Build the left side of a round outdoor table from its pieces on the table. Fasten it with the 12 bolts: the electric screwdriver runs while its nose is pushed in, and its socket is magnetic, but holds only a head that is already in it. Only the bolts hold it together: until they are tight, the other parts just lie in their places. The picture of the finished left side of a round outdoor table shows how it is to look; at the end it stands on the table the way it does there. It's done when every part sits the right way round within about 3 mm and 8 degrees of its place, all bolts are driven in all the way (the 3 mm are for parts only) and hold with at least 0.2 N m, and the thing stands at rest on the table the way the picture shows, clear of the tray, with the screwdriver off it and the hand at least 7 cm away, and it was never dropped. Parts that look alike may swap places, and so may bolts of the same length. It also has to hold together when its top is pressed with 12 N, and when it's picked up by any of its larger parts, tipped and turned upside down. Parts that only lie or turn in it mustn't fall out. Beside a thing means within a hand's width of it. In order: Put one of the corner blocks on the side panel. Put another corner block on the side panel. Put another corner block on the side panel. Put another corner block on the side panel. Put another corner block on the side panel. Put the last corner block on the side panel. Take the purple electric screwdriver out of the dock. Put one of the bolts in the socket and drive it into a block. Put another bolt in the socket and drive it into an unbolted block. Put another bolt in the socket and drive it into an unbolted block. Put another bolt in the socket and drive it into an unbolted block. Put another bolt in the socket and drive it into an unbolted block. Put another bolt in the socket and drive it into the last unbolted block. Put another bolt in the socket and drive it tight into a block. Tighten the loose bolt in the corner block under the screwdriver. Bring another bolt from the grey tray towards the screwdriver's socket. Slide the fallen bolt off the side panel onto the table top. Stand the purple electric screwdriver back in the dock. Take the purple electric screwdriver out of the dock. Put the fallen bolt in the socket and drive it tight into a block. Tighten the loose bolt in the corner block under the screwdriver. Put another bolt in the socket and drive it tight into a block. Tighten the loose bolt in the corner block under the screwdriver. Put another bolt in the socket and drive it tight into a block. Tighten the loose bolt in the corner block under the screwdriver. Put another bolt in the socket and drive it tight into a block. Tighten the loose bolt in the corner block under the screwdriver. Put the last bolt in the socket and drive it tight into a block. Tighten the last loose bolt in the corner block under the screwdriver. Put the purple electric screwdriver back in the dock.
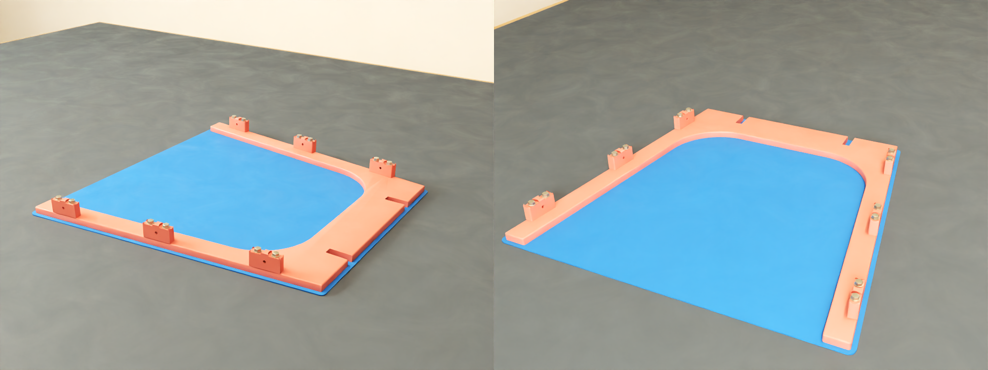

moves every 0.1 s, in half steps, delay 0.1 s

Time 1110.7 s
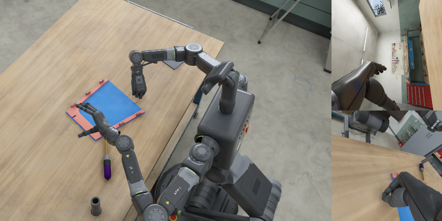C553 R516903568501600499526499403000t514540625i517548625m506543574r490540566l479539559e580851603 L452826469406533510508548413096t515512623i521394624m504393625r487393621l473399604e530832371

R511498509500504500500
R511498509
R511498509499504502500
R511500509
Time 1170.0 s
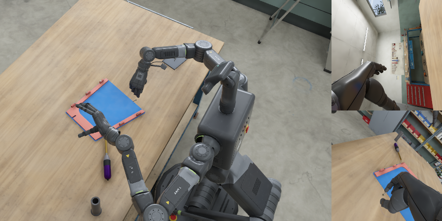C553 R513896565500600497461497408010t515529624i515564625m506544574r490540566l479539560e594851611 L452826469406533510508548413096t515512623i521394624m504393625r487393621l473399604e530832371

R503498500497564500500
R503498500497564500500
R501498498497564500500
R500498500499564502500
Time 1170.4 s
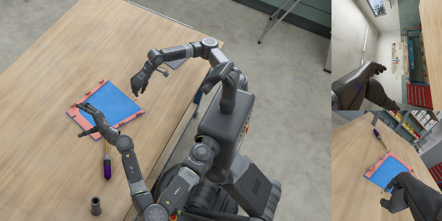C553 R513896565499600496425497434010t515529624i515564625m506544574r490540566l479539560e602849614 L452826469406533510508548413096t515512623i521394624m504393625r487393621l473399604e529832371

R500498500499564502500
R500498500497564500500
R501498498497564500500
R501496498497566500500e487508494
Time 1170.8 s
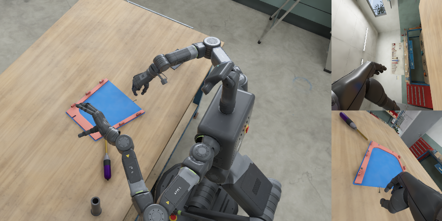C553 R513896565497600496404496471010t515529624i515564625m506544574r490540566l479539560e605849615 L452826469406533510508548413096t515512623i521394624m504393625r487393621l473399604e529832371

R500496500499566502500
R500496500499564502500
R498498499497564500500
R497498500497566500500
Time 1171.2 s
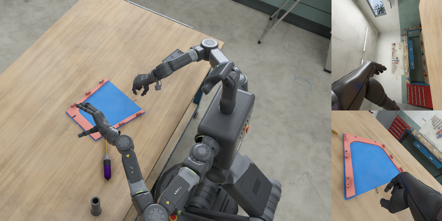C553 R512896565495600496401496510010t515529624i515564625m506544574r490540566l479539560e601852613 L452826469406533510508548413096t515512623i521394624m504393625r487393621l473399604e529832371

R500498500498564499500e451512475
R500498500498556499500
R500498500500546500500
R501498498500536500500
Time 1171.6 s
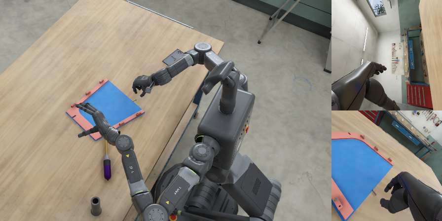C553 R512895566494600497416497555010t515529624i515564625m506544574r490540566l479539560e593854609 L452826469406533510508548413096t515512623i521394624m504393625r487393621l473399604e529832371

R503498500500526500500
R502498501500518500500
R502498501500512500500
hold
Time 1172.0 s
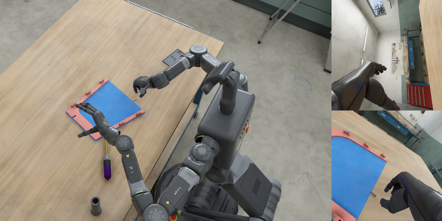C553 R512895566493600498428497570010t515529624i515564625m506544574r490540566l479539560e588856606 L452826469406533510508548413096t515512623i521394624m504393625r487393621l473399604e529832371

hold
hold
R502500501
R502500501500502500500
hold
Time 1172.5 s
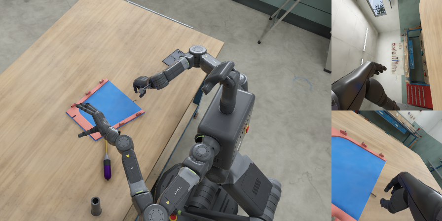C553 R511895566493600498431497572010t515529624i515564625m506544574r490540566l479539560e587857605 L452826469406533510508548413096t515512623i521394624m504393625r487393621l473399604e529832371

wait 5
Rt500495501i499507502
Rt500482502i499521502
Rt500468500i499533500
Rt500468499i500533497
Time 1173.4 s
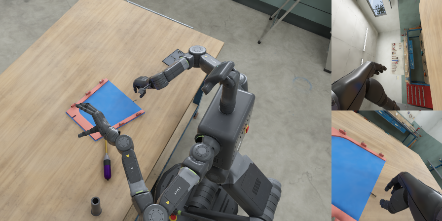C553 R511896566494600499432497573018t515524626i514571627m506544574r490540566l479539560e587857605 L452826469406533510508548413096t515512623i521394624m504393625r487393621l473399604e529832371

Rt500474496i501522496
Rt500486497
hold
hold
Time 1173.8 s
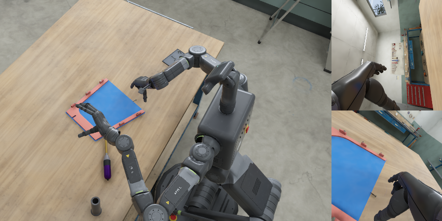C553 R511896566494600499432497573069t515490623i515604624m506544574r490540566l479539560e587857605 L452826469406533510508548413096t515512623i521394624m504393625r487393621l473399604e529832371

Ri500501500
Rt500504501i500497501
R503504500t500512502i500487502
R503514500t500515501i500483499
R503520500t500514496i500486495
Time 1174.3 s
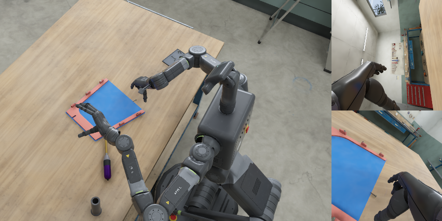C553 R511896566494600499432497573060t515495624i515597625m506544574r490540566l479539560e587857605 L452826469406533510508548413096t515512623i521394624m504393625r487393621l473399604e529832371

R502516501t500511492i500489488
R502508501t501511484i501489484
R504504501t501510486i501489488
Rt501511490i501490494
